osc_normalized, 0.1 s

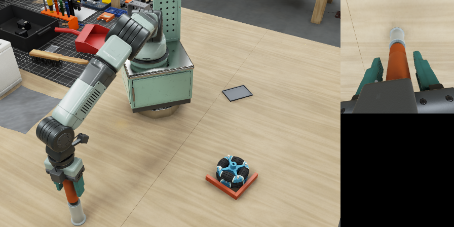R 493 -383 164, 0 0 -100, -58 -81 0, 56. Camera 1254 -290 1082, -72 20 -66, 27 96 0

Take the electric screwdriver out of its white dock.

[0.002, 0.002, 0.003, 0.000, 0.000, 0.000, 0.66]
